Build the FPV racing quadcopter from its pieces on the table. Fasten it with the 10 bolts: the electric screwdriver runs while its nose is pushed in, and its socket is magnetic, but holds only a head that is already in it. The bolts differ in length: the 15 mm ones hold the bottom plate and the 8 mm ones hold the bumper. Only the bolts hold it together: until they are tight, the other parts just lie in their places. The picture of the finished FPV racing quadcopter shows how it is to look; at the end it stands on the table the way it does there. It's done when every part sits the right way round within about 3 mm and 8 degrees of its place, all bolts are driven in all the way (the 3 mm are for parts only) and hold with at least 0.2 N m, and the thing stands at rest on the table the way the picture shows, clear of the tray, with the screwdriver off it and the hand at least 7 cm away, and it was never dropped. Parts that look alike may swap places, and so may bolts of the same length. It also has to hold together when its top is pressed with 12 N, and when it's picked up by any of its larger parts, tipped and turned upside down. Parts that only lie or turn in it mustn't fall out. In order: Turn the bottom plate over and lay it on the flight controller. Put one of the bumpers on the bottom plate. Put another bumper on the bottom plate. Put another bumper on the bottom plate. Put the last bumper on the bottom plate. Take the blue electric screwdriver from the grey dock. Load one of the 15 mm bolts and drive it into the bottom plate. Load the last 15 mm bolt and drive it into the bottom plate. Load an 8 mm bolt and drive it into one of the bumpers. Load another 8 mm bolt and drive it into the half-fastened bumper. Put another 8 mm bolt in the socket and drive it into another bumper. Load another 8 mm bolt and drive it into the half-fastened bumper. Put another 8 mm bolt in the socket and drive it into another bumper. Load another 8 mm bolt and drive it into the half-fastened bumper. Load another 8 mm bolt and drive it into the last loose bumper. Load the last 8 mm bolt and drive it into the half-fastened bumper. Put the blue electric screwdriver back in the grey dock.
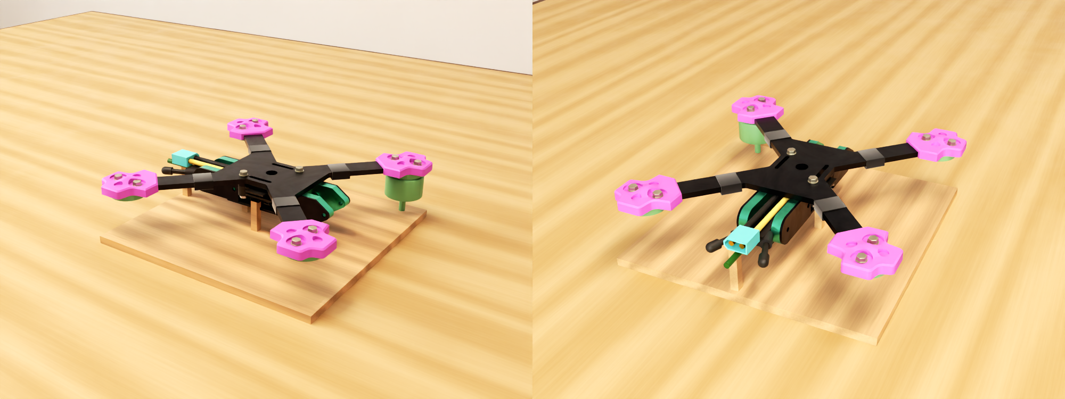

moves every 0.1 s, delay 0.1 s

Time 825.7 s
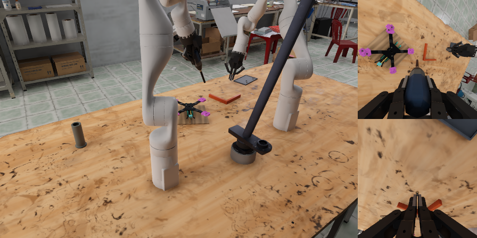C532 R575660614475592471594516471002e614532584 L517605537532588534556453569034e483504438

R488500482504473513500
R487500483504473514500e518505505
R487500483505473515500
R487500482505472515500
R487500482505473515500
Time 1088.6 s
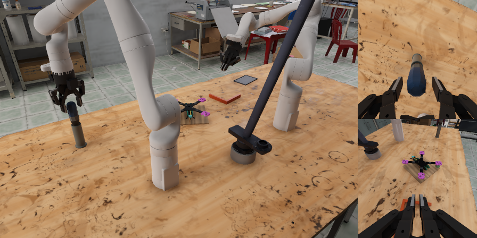C532 R557633585451564441423499563008e662559595 L391631472500600500558500581060e453510447

L500472499
L499472498
L499477498
L498480499
L499487500
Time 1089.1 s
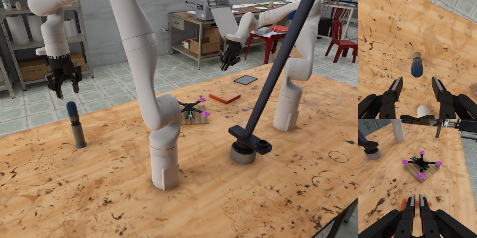C532 R557633585451564441423499563008e662559595 L390616472500600500559500581060e458508443

L500492500
L500496500
L500498500
hold
L500500500
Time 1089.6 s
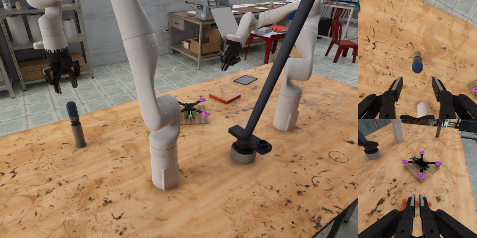C532 R557633585451564441423499563008e662559595 L390612472500600500558500581060e458508442

hold
hold
hold
hold
hold
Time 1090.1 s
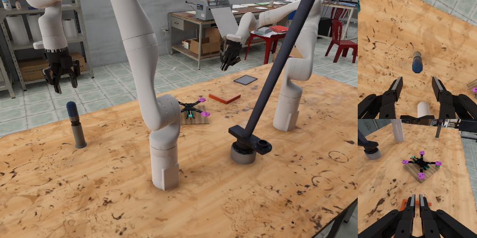C532 R557633585451564441423499563008e662559595 L390612472500600500558500581060e458508442

hold
hold
hold
hold
hold
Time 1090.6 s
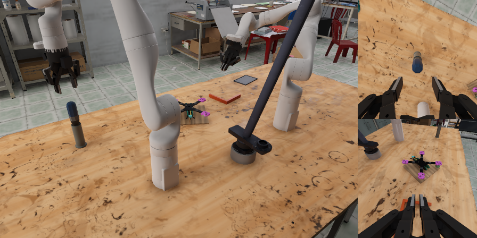C532 R557633585451564441423499563008e662559595 L390612472500600500558500581060e458508442

done
